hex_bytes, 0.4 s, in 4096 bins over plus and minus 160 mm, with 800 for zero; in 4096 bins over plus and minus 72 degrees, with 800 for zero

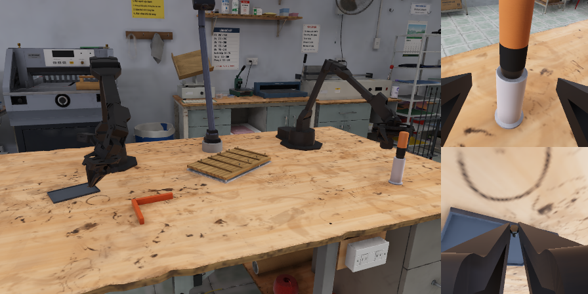R -417 417 956, -50 86 -3, -26 -19 -95, 6. L 674 333 1167, -25 34 -91, -96 -1 27, 63. Camera 1230, 0 29 96, 100 -1 0

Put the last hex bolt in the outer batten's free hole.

BD674155D707945874FFF8007FF7FF8008008000BE
